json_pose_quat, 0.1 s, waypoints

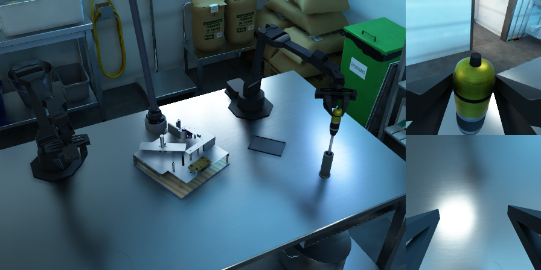R 323 -425 200, 0 0 -100, 1 100 0, 66. L 603 505 305, 80 -48 -35, -52 -86 0, 35. Camera 1635 -504 1308, -71 32 -63, 42 91 -1
{"right": {"position": [0.323, -0.425, 0.200], "rotation": [0.002, -0.003, -1.000, 0.000], "gripper": 0.066}, "left": {"position": [0.603, 0.505, 0.305], "rotation": [0.153, 0.791, -0.220, 0.550], "gripper": 0.035}}

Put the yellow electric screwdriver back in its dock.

{"right": {"position": [0.323, -0.425, 0.199], "rotation": [0.000, -0.003, -1.000, -0.002]}, "left": {"position": [0.603, 0.505, 0.290], "rotation": [0.152, 0.790, -0.220, 0.551], "gripper": 0.030}}
